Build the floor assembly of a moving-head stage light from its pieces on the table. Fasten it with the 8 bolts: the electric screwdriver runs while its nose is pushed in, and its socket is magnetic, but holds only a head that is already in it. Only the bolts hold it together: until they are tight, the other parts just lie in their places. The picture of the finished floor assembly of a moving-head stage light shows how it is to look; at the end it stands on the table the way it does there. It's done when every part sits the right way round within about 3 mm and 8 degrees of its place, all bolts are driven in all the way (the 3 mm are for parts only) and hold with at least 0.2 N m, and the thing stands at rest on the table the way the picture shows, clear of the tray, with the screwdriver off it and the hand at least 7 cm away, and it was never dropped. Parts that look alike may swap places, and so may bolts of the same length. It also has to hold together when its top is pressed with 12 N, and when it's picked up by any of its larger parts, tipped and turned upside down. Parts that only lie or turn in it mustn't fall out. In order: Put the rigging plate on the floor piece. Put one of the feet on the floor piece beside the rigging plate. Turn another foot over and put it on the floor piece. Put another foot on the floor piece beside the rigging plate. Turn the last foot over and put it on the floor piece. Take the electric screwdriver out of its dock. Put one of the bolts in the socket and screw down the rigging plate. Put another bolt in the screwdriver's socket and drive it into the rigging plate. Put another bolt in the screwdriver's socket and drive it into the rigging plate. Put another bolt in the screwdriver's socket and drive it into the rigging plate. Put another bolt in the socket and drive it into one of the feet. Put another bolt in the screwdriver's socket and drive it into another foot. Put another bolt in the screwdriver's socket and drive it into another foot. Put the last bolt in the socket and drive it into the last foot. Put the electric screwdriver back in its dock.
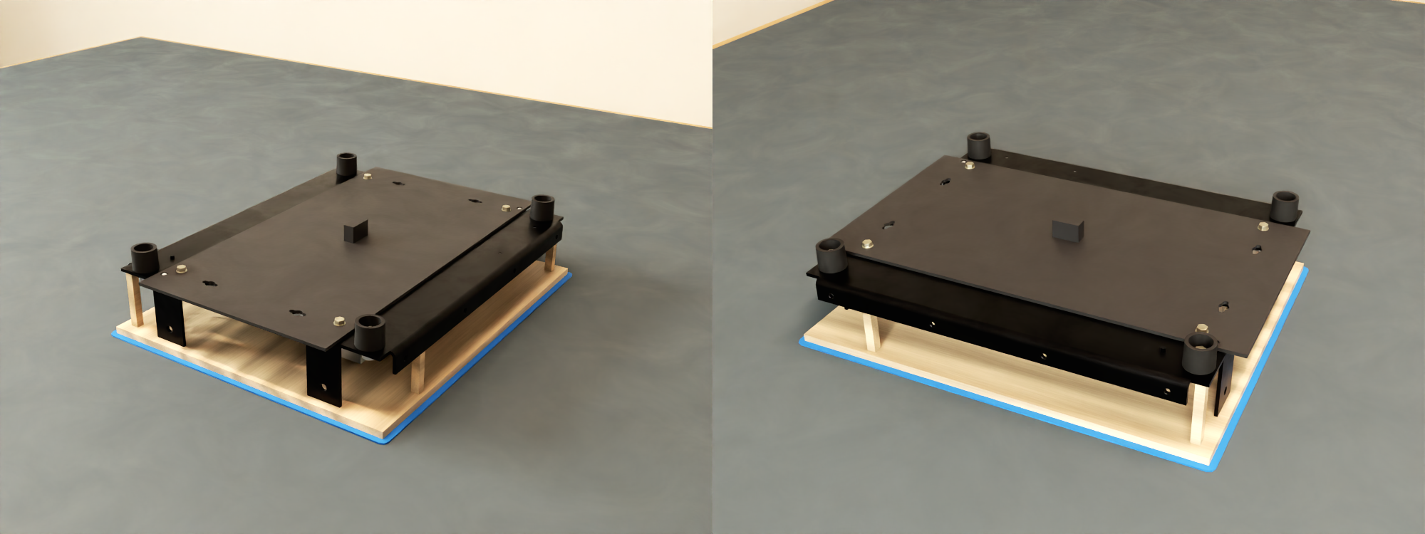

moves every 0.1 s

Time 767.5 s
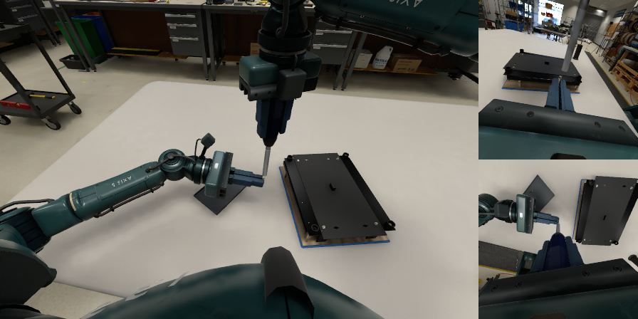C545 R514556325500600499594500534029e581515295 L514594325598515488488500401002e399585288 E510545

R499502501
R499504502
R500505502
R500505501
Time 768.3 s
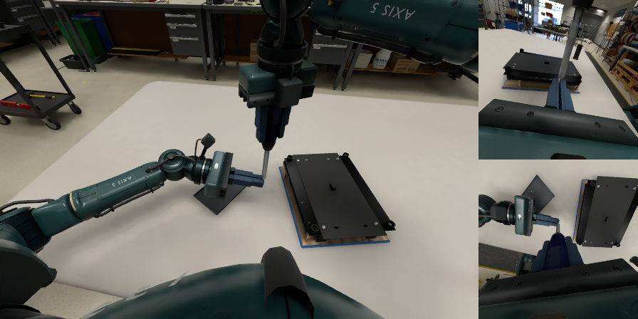C545 R514560326500600499594500534029e581516295 L514594325598515488488500401002e399585288 E510545

R501500500
hold
R499499501
R499499500500504500500
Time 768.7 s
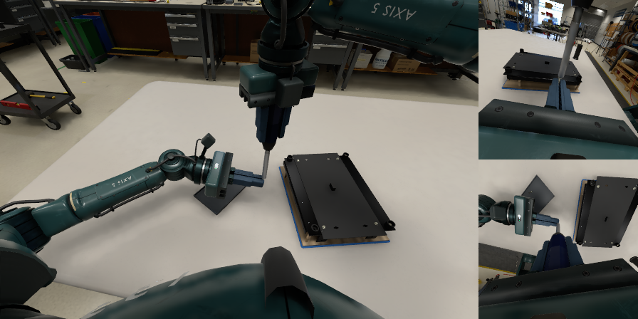C545 R514560326500600499594500533029e581516295 L514594325598515488488500401002e399585288 E510545

R500500499500516500500e501494498
R501500499500527500500
R502500500500531500500 L500499500
R501500501500530500500
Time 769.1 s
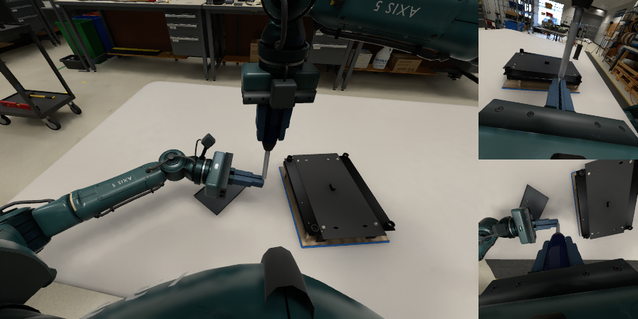C545 R514559325499600500600501499029e581514293 L514594325598515488488500401002e398585288 E510545

R499500501500527500500
R498500500500517500500
R499500499500493500500
R500500499500472500500
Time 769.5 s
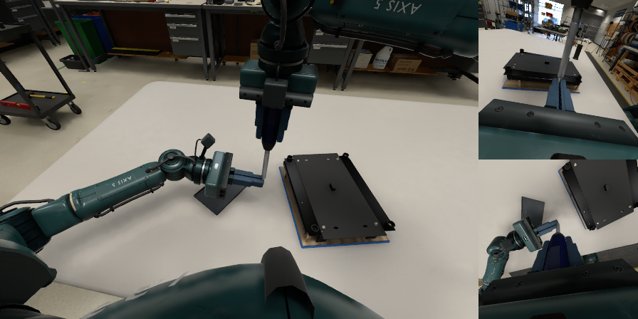C545 R514559325499600500598501480029e581513293 L514594325598515488488500401002e398585288 E510545

R501501499500464500500
R501501499500464500500
R501501500500464500500
R500501500499464500500 L500499500500500499500
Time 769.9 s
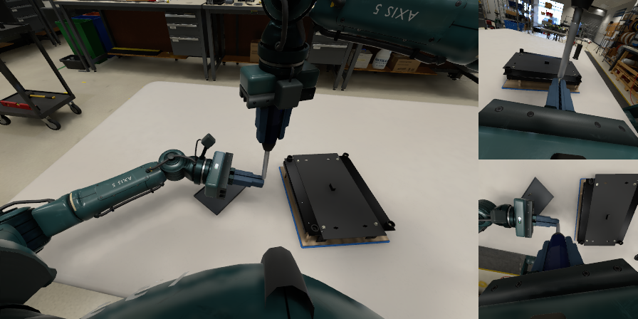C545 R514559325499600500594501535029e581516294 L514594325598516488488500401002e398584288 E510545

R500502500499466499500
R500501500500468499500
R500500499500470500500
R500500499499476500500
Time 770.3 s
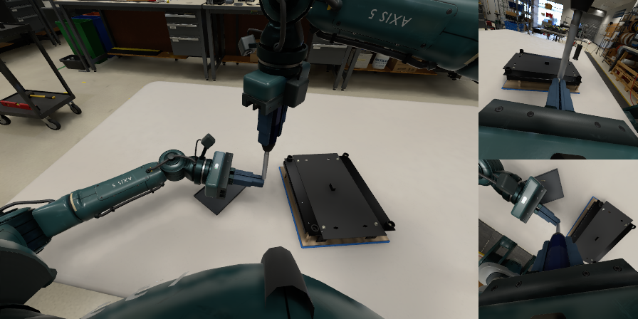C545 R514560326500600500566500575029e581518295 L514594325598515488488500401001e398585288 E510545

R500500500499494500500
R500500500499507500500
R500500499500507500500
hold
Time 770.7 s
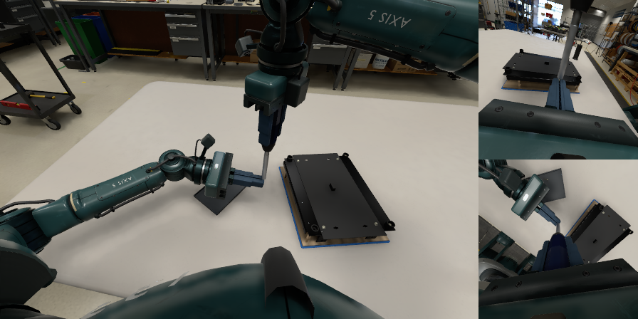C545 R514560326500600500565500576029e581518295 L514594325598515488488500401001e398585288 E510545

hold
hold
hold
hold
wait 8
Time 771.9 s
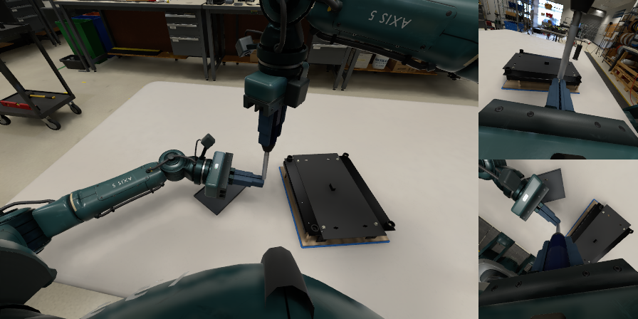C545 R514560326500600500565500576029e581518295 L514594325598515488488500401001e398585288 E510545

hold
hold
hold
hold
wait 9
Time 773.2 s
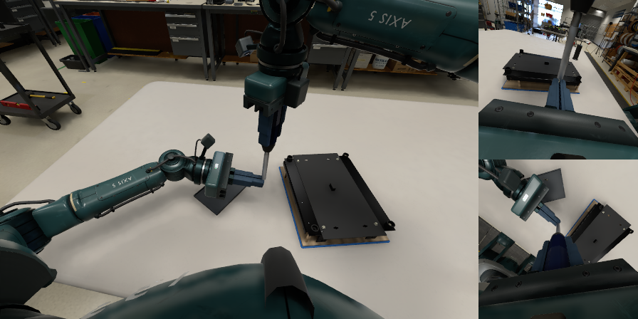C545 R514560326500600500565500576029e581518295 L514594325598515488488500401001e398585288 E510545

hold
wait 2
R500499500499500500500
hold
L500500500500500500514
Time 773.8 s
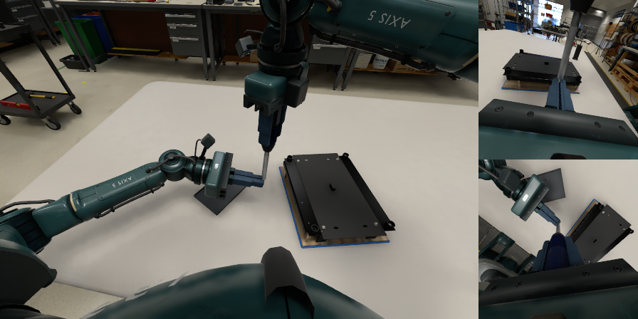C545 R514560326500600500565501576029e581518295 L514594325598515488487500401001e398585288 E510545

L500500500500500500509
hold
L500500500
hold
L494500501
